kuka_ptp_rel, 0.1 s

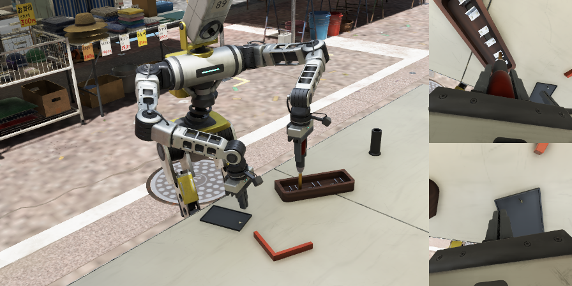R joints 78 27 -95 72 -89 72 18, 514 -118 51, -5 15 -99, 45 -88 -15, 2. L joints 102 24 -111 80 -77 76 82, 513 115 160, 1 1 -100, 49 -87 0, 34. Torso joints 392. Base. Camera 1668 -807 930, -80 41 -43, 48 87 -6

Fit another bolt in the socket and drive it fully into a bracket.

R: PTP_REL {A1 -0.71, A2 0.71, A3 1.41, A4 0.32, A5 2.09, A6 -0.68, A7 6.56}
R: GRIP(3.3)
L: GRIP(24.6)
